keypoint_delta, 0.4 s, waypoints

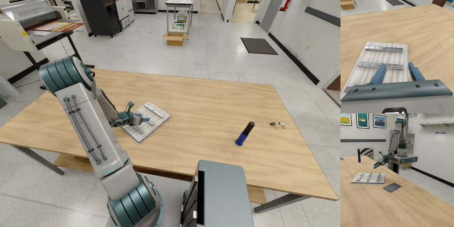R -171 667 592, 52 62 59, 81 -12 -58, 62. Base. Head -80 47. Camera 784, 0 73 69, 100 0 0

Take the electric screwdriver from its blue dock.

R677437489459555447473542476 B500500500
